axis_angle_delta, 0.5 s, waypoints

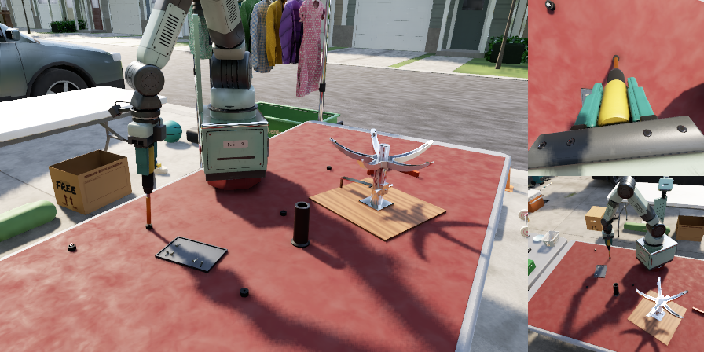R -253 -302 183, -8 2 -100, 34 94 -1, 34. Camera -134 -1239 548, 18 90 -40, 98 -19 1

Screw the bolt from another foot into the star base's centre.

position: 0.0 0.1 -0.6; gripper: 0.0
